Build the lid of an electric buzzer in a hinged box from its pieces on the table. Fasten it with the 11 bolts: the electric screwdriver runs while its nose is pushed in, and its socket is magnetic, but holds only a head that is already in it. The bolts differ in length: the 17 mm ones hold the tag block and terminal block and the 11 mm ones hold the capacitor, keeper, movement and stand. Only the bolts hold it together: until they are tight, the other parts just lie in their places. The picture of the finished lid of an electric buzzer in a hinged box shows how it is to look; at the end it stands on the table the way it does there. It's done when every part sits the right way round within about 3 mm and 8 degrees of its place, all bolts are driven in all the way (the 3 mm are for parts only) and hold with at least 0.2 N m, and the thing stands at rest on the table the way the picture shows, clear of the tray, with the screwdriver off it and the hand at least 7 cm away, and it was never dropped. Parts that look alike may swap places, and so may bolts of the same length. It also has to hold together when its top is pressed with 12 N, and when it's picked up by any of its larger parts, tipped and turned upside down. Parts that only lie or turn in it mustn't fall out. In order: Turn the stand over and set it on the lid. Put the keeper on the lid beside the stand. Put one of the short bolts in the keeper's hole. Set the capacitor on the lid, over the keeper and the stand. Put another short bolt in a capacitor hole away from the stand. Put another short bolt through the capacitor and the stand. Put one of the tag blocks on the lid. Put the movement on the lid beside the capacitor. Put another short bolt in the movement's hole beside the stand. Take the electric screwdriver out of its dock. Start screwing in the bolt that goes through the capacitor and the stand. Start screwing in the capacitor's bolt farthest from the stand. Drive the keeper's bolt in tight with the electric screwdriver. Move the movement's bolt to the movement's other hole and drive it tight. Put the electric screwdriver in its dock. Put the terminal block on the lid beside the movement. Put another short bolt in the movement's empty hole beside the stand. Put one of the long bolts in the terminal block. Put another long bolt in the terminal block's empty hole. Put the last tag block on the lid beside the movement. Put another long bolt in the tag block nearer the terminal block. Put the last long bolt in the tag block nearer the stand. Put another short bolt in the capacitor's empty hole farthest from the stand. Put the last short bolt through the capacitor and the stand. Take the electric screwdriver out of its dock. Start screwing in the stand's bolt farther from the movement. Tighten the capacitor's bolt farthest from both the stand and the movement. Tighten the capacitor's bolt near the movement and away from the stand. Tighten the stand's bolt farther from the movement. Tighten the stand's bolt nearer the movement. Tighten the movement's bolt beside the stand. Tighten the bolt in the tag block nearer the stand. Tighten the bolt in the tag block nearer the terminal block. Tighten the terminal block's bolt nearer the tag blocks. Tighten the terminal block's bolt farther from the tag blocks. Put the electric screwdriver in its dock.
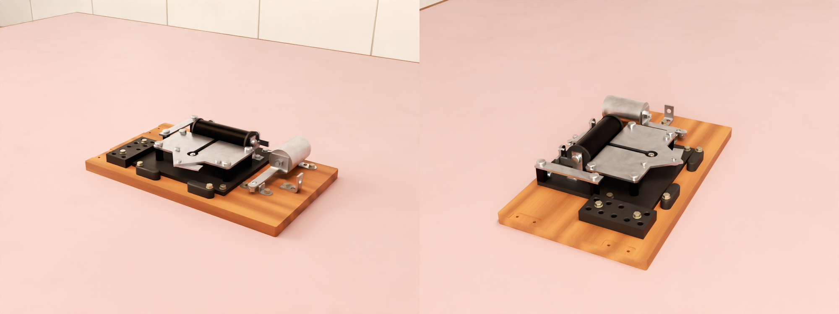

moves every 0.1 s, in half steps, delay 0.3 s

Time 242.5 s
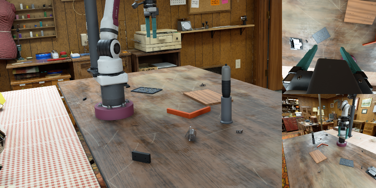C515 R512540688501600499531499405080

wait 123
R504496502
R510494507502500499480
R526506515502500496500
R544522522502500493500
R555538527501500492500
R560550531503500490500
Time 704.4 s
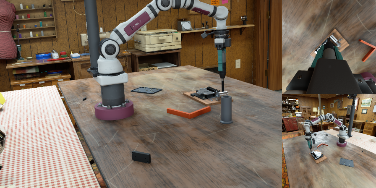C515 R591579640500600497448497415033

hold
hold
R500506500
R500508500
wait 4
R500506500
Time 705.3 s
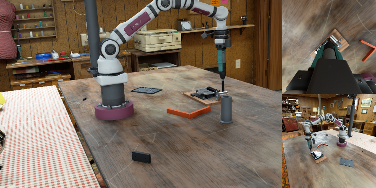C515 R591580640500600497448497415033

hold
R500506500
hold
hold
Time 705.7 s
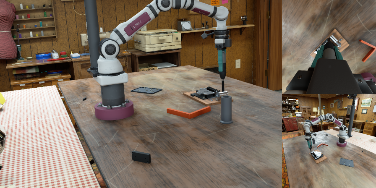C515 R591580640500600496448497415033

hold
hold
hold
R500500500
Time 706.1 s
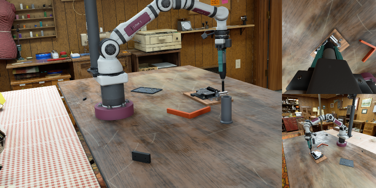C515 R591580640500600496448497415033

R500498500
hold
hold
hold
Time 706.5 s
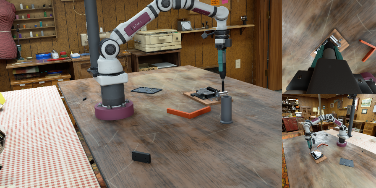C515 R591580640500600496448497415033

hold
hold
hold
hold
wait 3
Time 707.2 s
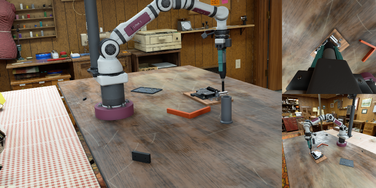C515 R591580640500600496448497415033

hold
hold
hold
hold
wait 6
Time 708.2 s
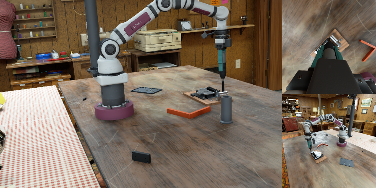C515 R591580640500600496448497415033

hold
hold
hold
hold
hold
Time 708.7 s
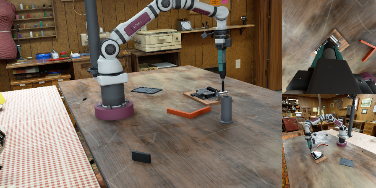C515 R591580640500600496448497415033

hold
hold
hold
hold
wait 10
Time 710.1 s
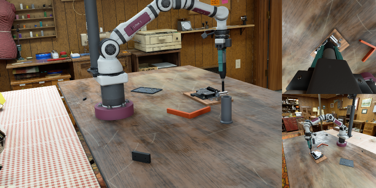C515 R591580640500600496448497415033

hold
hold
hold
hold
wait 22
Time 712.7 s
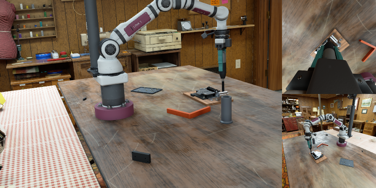C515 R591580640500600496448497415033

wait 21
R499500498
R499498498
R499494498
R499492498
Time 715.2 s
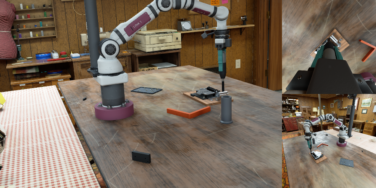C515 R591580640500600496448497415033

R500490500
R500490500
R500488500
R500478500
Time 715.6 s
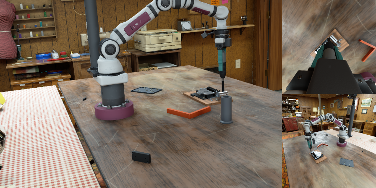C515 R591579640500600496448497415033

R495466496
R484456485500504500500
R470454470503510500500
R456472458504516502500
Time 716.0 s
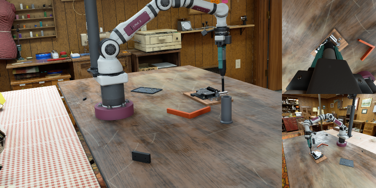C515 R591576640500600496448497415033

R450496452502518503500
R447514452502518503500
R452524456502516503500
R464528467501512502500
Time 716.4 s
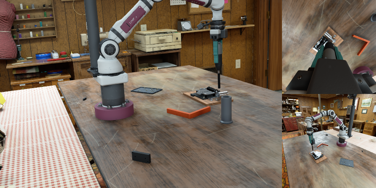C515 R585568634500600498442499418033

R473526477500510500500
R482520489
R491514494
R496506498
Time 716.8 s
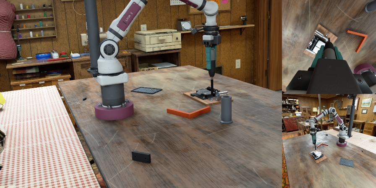C515 R575574624499600500433500426033

R499500498501500502500
hold
hold
hold
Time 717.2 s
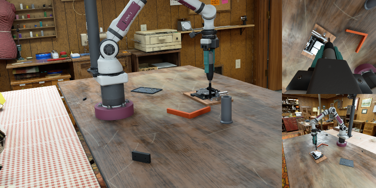C515 R573577623499600500432499427033

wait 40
R504496502
R511492505
R522492509
R535498514
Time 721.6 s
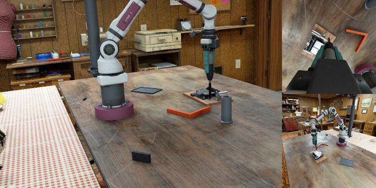C515 R573577623498600501431499427033

R538504514
R523508508
R508508504
hold
